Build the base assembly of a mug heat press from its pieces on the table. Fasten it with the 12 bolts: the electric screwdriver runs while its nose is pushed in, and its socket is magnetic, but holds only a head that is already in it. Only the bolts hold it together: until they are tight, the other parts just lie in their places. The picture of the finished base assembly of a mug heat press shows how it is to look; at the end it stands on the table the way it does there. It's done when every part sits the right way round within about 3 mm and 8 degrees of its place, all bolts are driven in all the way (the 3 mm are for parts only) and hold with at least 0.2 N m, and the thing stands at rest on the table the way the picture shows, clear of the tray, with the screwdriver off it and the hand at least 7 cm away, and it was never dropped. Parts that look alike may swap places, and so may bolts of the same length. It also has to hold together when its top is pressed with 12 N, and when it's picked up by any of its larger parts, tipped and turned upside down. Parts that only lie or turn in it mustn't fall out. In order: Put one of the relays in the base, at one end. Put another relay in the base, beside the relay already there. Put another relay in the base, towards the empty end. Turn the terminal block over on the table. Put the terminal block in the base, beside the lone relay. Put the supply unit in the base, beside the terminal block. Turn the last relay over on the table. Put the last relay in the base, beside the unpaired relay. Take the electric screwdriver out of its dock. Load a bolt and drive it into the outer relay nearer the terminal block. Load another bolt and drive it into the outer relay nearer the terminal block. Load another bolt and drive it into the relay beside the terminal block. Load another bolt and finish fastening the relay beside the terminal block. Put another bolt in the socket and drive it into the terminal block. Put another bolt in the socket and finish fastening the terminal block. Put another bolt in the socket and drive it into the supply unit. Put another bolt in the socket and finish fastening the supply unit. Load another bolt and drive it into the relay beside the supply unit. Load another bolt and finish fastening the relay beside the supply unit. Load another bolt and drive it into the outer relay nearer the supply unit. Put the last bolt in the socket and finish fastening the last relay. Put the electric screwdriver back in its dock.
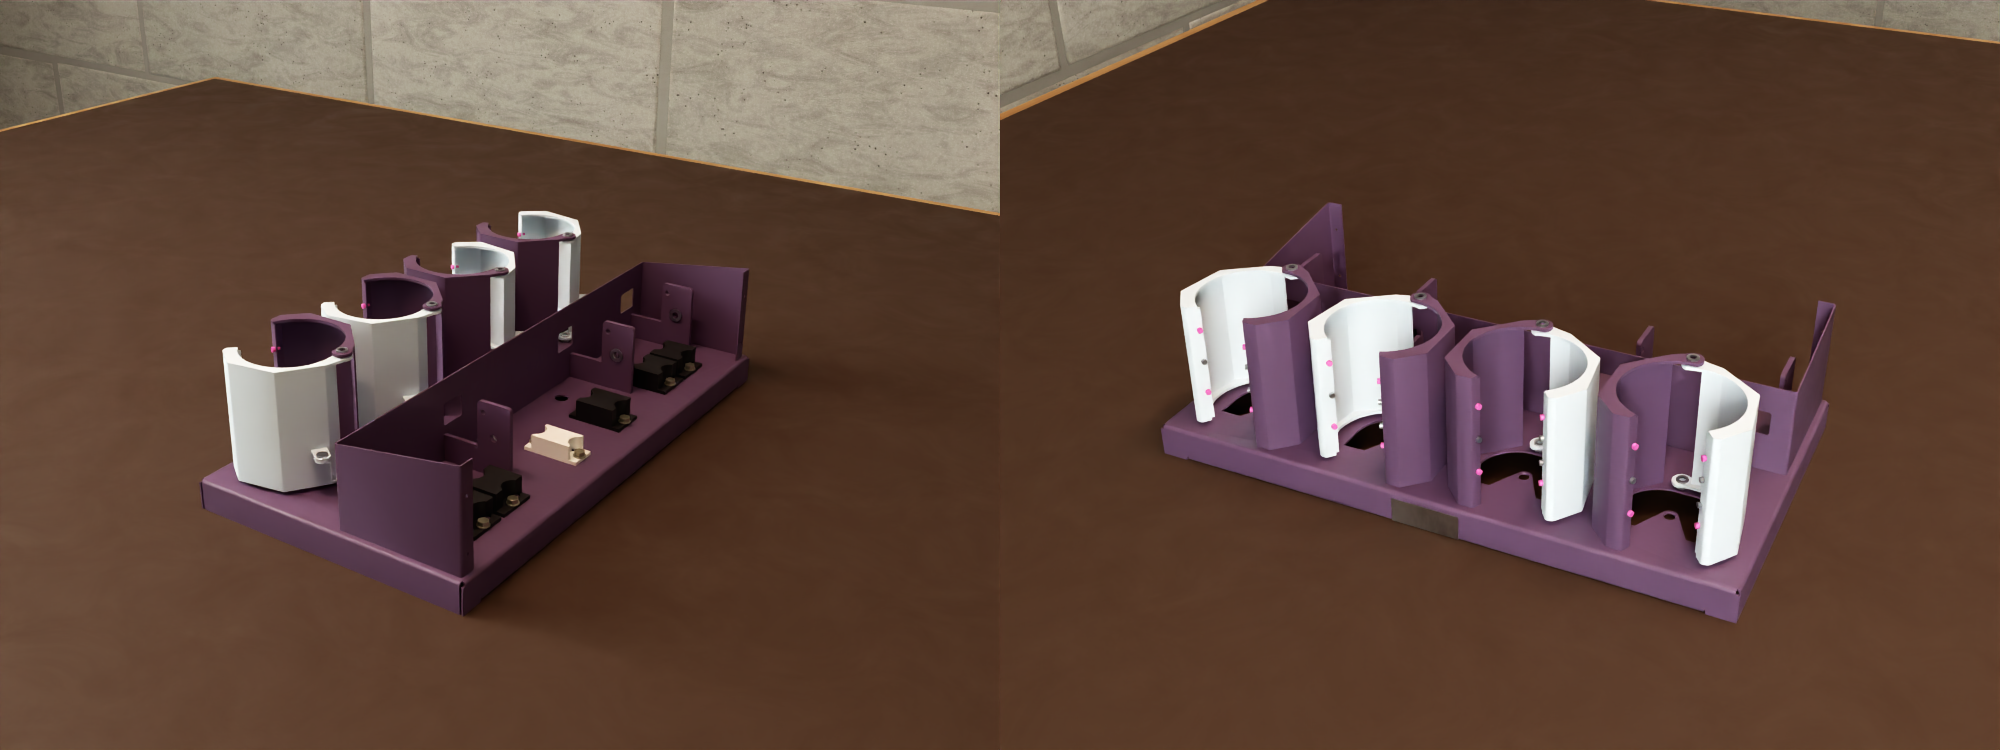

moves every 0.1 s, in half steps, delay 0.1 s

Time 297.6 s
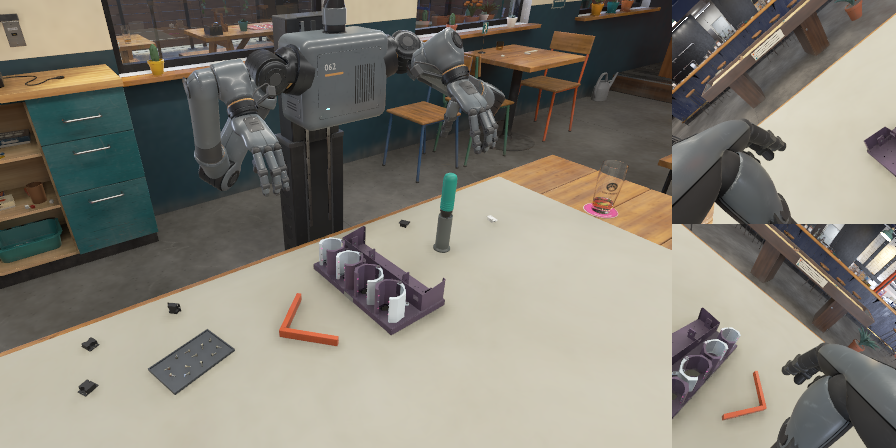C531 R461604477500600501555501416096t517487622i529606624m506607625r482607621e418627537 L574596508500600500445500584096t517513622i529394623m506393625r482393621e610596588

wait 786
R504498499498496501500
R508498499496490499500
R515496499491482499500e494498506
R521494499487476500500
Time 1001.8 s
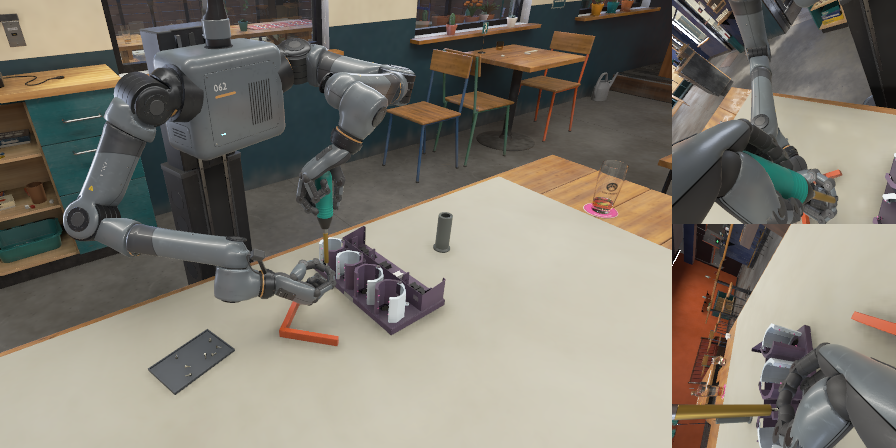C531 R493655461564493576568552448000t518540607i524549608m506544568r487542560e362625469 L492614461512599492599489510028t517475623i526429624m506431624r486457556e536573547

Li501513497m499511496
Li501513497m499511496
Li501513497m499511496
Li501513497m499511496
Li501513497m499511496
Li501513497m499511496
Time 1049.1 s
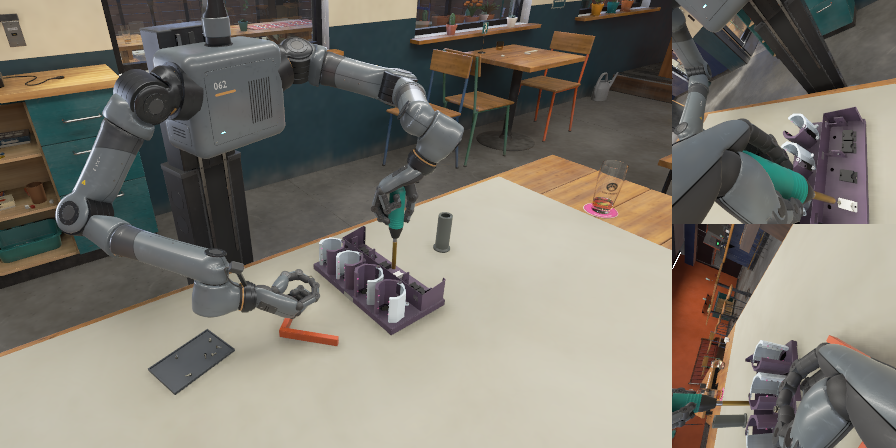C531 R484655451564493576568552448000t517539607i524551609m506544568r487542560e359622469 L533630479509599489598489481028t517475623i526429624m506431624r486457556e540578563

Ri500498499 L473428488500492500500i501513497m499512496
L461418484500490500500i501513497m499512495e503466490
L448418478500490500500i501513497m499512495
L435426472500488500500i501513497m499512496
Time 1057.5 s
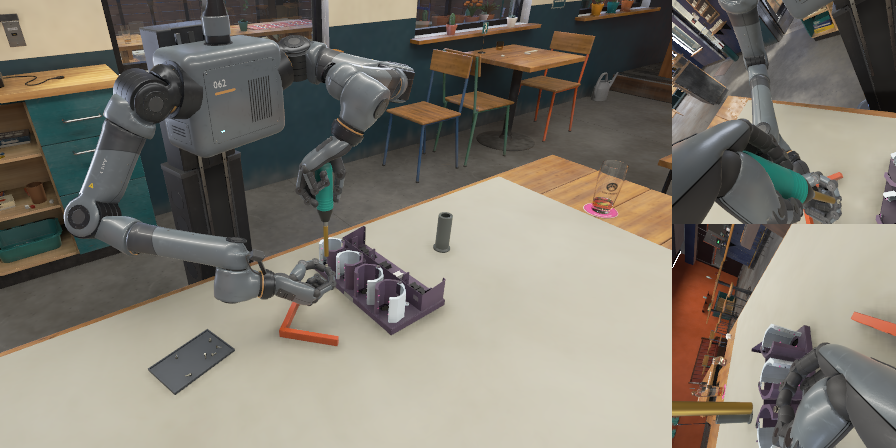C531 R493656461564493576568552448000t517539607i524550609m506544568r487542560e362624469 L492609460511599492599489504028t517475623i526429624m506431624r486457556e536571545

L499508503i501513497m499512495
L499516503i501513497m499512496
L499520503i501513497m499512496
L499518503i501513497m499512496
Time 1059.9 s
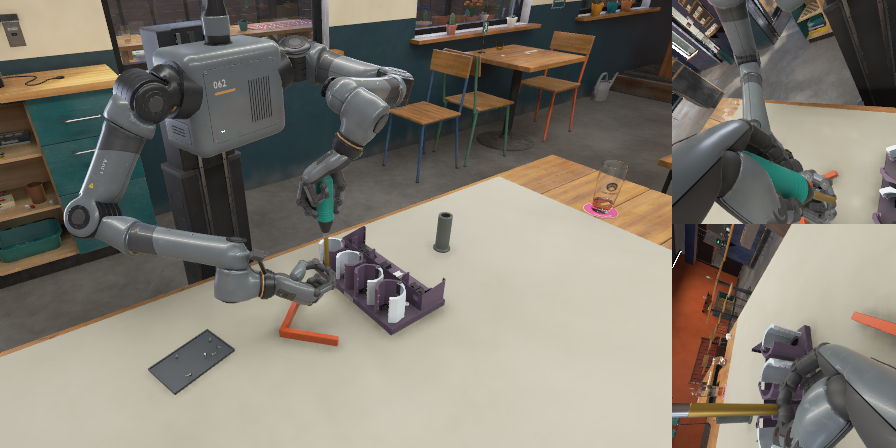C531 R493656461564493576568552448000t517539607i524551609m506544568r487542560e363624469 L492616461511599492599489501028t517475623i526430624m506431624r486457556e535574545

L498498501i501513497m499512496
L498492501i501513497m499512496
L500488500i501513497m499512496
L501486502i501513497m499512496
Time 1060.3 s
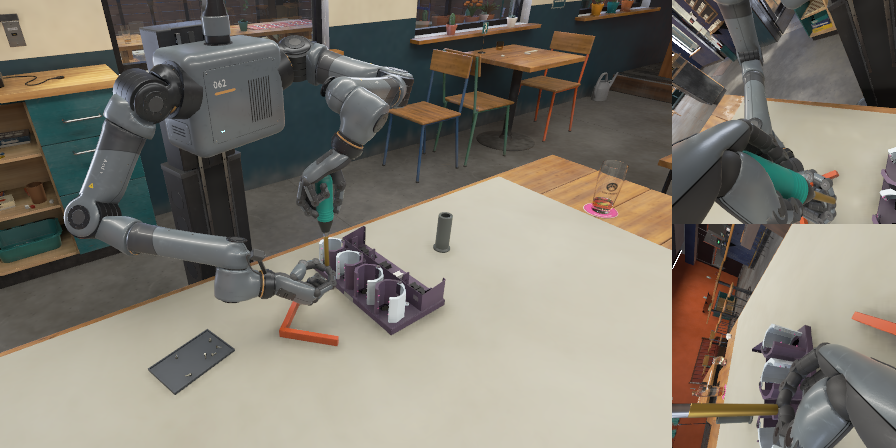C531 R493655461564492576568552448000t517539607i524551609m506544568r487542560e363624469 L492615461511599492599489503028t517475623i526430624m506431624r486457556e535574546

L498486501i501513497m499512495
L498488501i501513497m499512495
Rt500501499i500498499 Li501513497m499512496
Li501513497m499512496
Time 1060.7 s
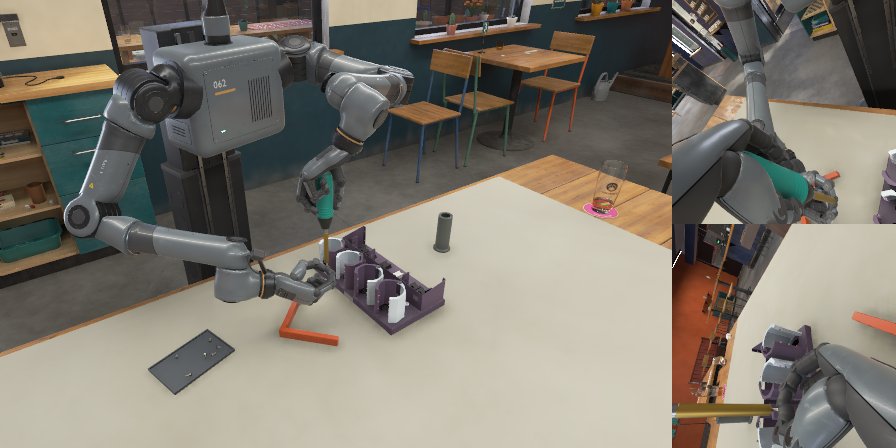C531 R493655461564493576568552448000t518540607i524550608m506544568r487542560e363624469 L492614461511599492599489503028t517475623i526430624m506431624r486457556e535574546

Li501513497m499512496
Li501513497m499512496
R498500501 Li501513497m499512496
Li501513497m499512496
Li501513497m499512495
Li501513497m499512495
Li501513497m499512495
Li501513497m499512496
Li501513497m499512496
Li501513497m499512496
Li501513497m499512496
Li501513497m499512496
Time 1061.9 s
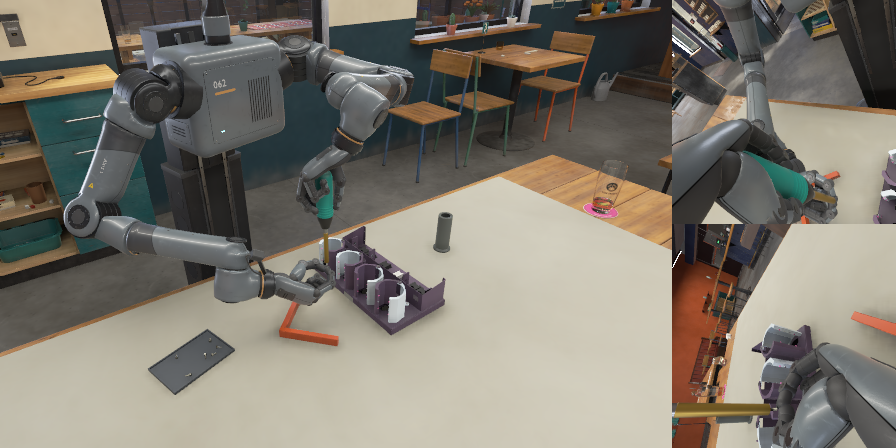C531 R492656461564493576568552448000t518540607i524549608m506544568r487542560e362624469 L492614461511599492599489503028t517475623i526430624m506431624r486457556e535574546

Li501513497m499512496
Li501513497m499512495
Li501513497m499512495
Li501513497m499512496
Li501513497m499512496
Li501513497m499512496
Li501513497m499512496
Li501513497m499512496
Li501513497m499512496
Li501513497m499512495
Li501513497m499512495
Li501513497m499512496
Li501513497m499512496
Li501513497m499512496
Li501513497m499512496
Li501513497m499512496
Li501513497m499512496
Li501513497m499512495
Li501513497m499512495
Li501513497m499512496
Li501513497m499512496
Li501513497m499512496
Li501513497m499512496
Li501513497m499512496
Li501513497m499512496
Li501513497m499512496
Li501513497m499512495
Li501513497m499512495
Li501513497m499512496
Li501513497m499512496
Li501513497m499512496
Li501513497m499512496
Li501513497m499512496
Li501513497m499512496
Li501513497m499512496
Li501513497m499512495
Lt502473491i501513497m499512495
Li501513497m499512496
Li501513497m499512496
Li501513497m499512496
Li501513497m499512496
Li501513497m499512496
Li501513497m499512496
Li501513497m499512495
Li501513497m499512495
Li501513497m499512496
Li501513497m499512496
Li501513497m499512496
Li501513497m499512496
Li501513497m499512496
Li501513497m499512496
Li501513497m499512496
Li501513497m499512495
Li501513497m499512495
Li501513497m499512496
Lt503473491i501513497m499512496
Li501513497m499512496
Li501513497m499512496
Li501513497m499512496
Li501513497m499512496
Li501513497m499512496
Li501513497m499512496
Li501513497m499512496
Li501513497m499512496
Li501513497m499512496
Li501513497m499512496
Li501513497m499512496
Li501513497m499512496
Li501513497m499512496
Li501513497m499512496
Li501513497m499512496
Li501513497m499512496
Li501513497m499512495
Li501513497m499512495
Li501513497m499512496
Li501513497m499512496
Li501513497m499512496
Li501513497m499512496
Li501513497m499512496
Li501513497m499512496
Li501513497m499512496
Li501513497m499512496
Li501513497m499512496
Li501513497m499512496
Li501513497m499512496
Li501513497m499512496
Li501513497m499512496
Li501513497m499512496
Li501513497m499512496
Li501513497m499512496
Li501513497m499512496
Li501513497m499512496
Li501513497m499512496
Li501513497m499512496
Li501513497m499512495
Li501513497m499512495
Li501513497m499512496
Li501513497m499512496
Li501513497m499512496
Li501513497m499512496
Li501513497m499512496
Li501513497m499512496
Li501513497m499512496
Li501513497m499512496
Li501513497m499512496
Li501513497m499512496
Li501513497m499512496
Li501513497m499512496
Li501513497m499512496
Li501513497m499512496
Li501513497m499512496
Li501513497m499512496
Li501513497m499512496
Li501513497m499512496
Li501513497m499512496
Li501513497m499512495
Li501513497m499512495
Li501513497m499512496
Li501513497m499512496
Li501513497m499512496
Li501513497m499512496
Li501513497m499512496
Li501513497m499512496
Li501513497m499512496
Li501513497m499512496
Li501513497m499512496
Li501513497m499512496
Li501513497m499512496
Li501513497m499512496
Li501513497m499512496
Li501513497m499512496
Li501513497m499512496
Li501513497m499512496
Li501513497m499512496
Li501513497m499512496
Li501513497m499512496
Li501513497m499512495
Li501513497m499512495
Li501513497m499512496
Li501513497m499512496
Li501513497m499512496
Li501513497m499512496
Li501513497m499512496
Li501513497m499512496
Li501513497m499512496
Li501513497m499512496
Li501513497m499512496
Li501513497m499512496
Li501513497m499512496
Li501513497m499512496
Li501513497m499512496
Li501513497m499512496
Li501513497m499512496
Li501513497m499512496
Li501513497m499512496
Rt500501500 Li501513497m499512496
Rt500498500i500503500m500500503r500499502 L500494500i501513497m499512496
Rt500495501i501508501m500500506r500499505 L500490500i501513497m499512496
R497500497t500493501i501510501m500501506r500500506 L499486503i501513497m499512495
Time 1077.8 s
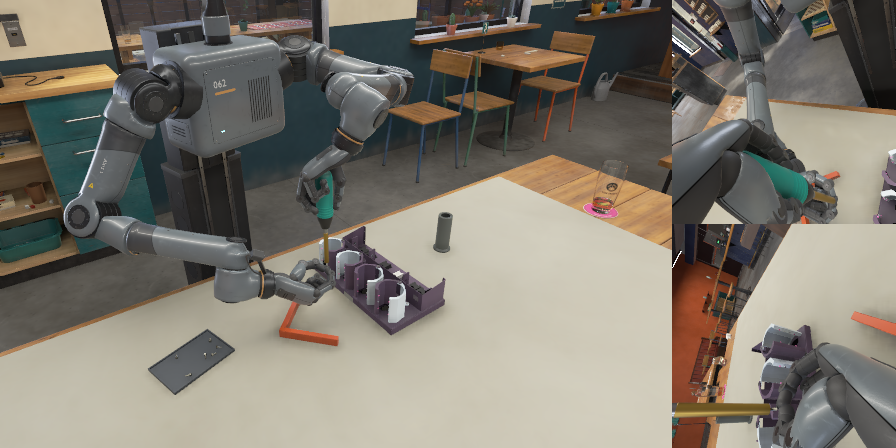C531 R492656461564493576568552448000t517540607i524549608m506544568r487541561e362624469 L492613461511599492599489503028t517475623i526430624m506431624r486457556e535574546

R490498489t500497501i501506501m500500505r500500504 L499482503i501513497m499512495
R479498478t500496500i501505500m500500502r500500502 L503478501i501513497m499512496
R467498465497498503500 L511474507i501513497m499512496
R456494454492492507500 L526470514500504500500i501513497m499512496e510482516
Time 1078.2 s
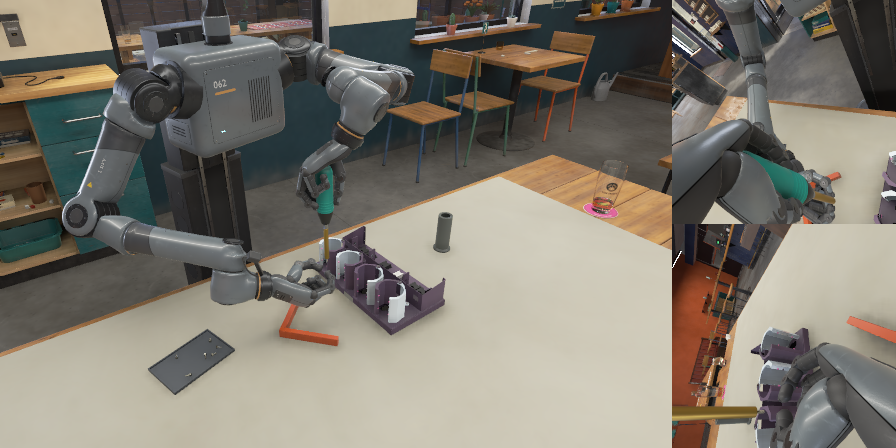C531 R489655458564493576568552447001t517534608i525559609m506544575r487541566e360622469 L492609461511599492599489503028t517475623i526430624m506431624r486457556e536572546

R449490450486482509500 L546470522500506500500i501513497m499512496
R442490450477472512500 L568474531500508500500i501513497m499512496
R442492455467466516500 L583486539500510500500i501513497m499512496
R441494459461460516500 L592502544500510500500i501513497m499512496
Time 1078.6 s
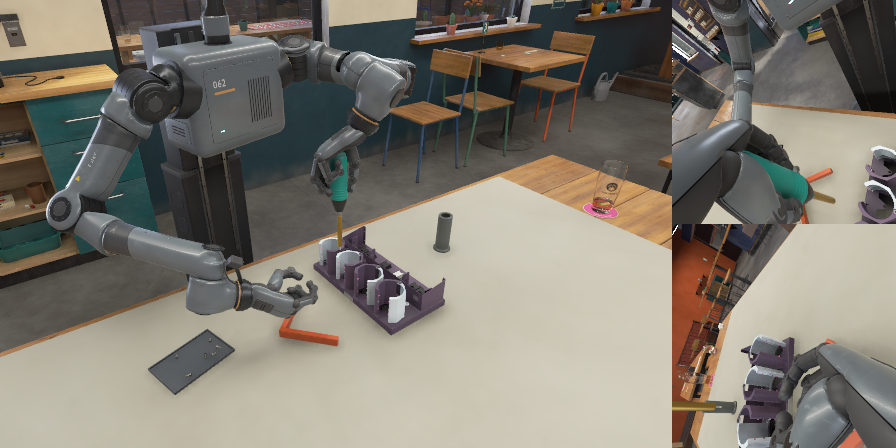C531 R479655449555506583570551450003t517532607i525561609m506544575r487541566e357617463 L502604465511599491599489499028t517475623i526430624m506431624r486457556e538569551

R438500462458456514500 L593518548500510500500i501513497m499512496e515502548
R438504462457456511500 L590532547500510500500i501513497m499512496
R438508462456456507500 L584548541502510499500i501513497m499512496
R437510465455456503500 L576562535502510499500i501513497m499512496
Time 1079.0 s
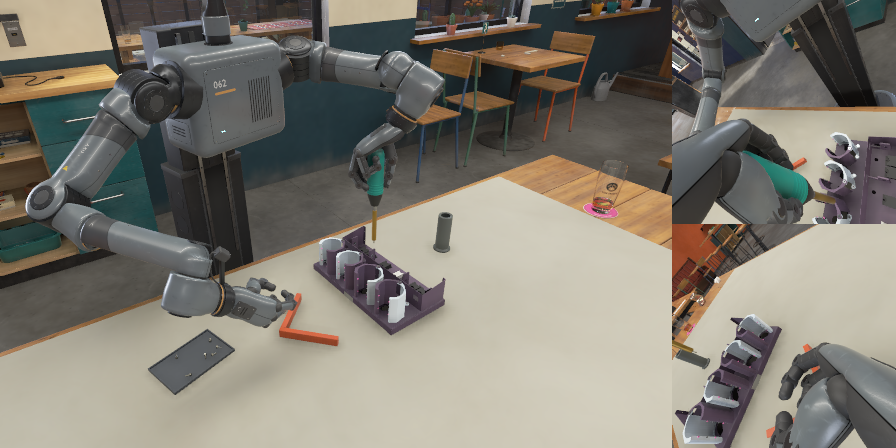C531 R465656440526537589579545458004t517532607i525561609m506544575r487541566e356608453 L522608475510599490599489491028t517475623i526430624m506431624r486457556e541570561

R438512467453456499500 L563572529502510499500i501513497m499512495
R438516469454456497500 L547576526499510498500i501513497m499512495e498522513
R436518469457456492500 L532572519499508498500i501513497m499512496
R437520471457456487500 L519556512499506498500i501513497m499512496
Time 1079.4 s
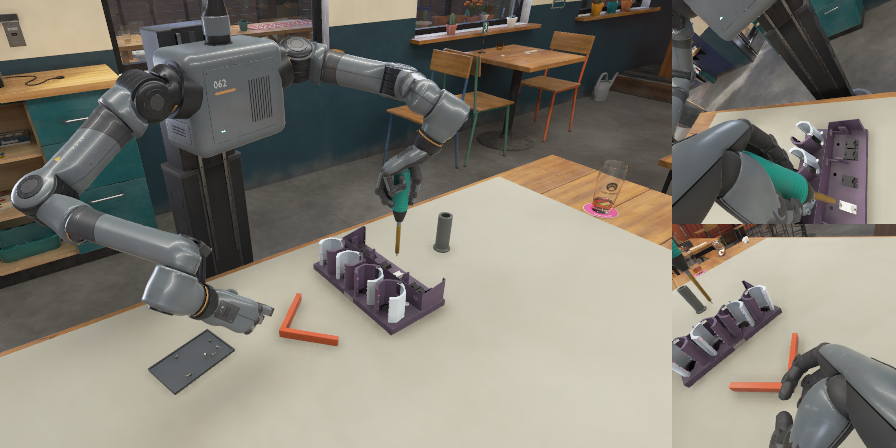C531 R450659432498566575590533473004t517532607i525561609m506544575r487541566e354601449 L536624481509599490598489484028t517475623i526430624m506431624r486457556e541576565

R437524471458458483500 L508536506i501513497m499512496
R438528473459458480500 L503516501500502500500i501513497m499512496
R443532475463458479500 Li501513497m499512496
R451532481469462479500 Li501513497m499512496
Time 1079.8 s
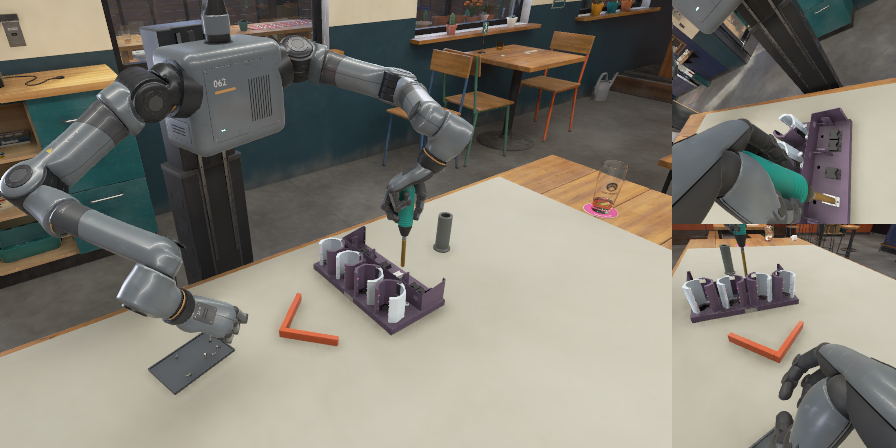C531 R436665425488587548599516496004t517532607i525561609m506544575r487541566e348597452 L539633483509599489597489481028t517475623i526430624m506431624r486457556e540579566

R464530487476472481500 Li501513497m499512496
R478524491485480486500 Li501513497m499512495
R488516496491488493500 L500498500i501513497m499512495
Li501513497m499512496
